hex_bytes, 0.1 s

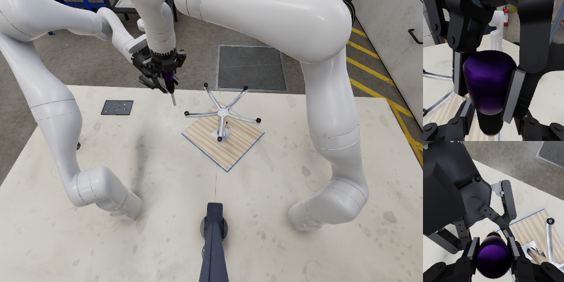R -153 462 549, -13 94 31, 93 0 38, 37. L -156 518 548, 73 38 -57, -61 0 -79, 49. Camera 1570, 0 86 51, 100 0 0

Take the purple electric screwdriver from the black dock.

800800800800800800AFB8008008008008008004E8
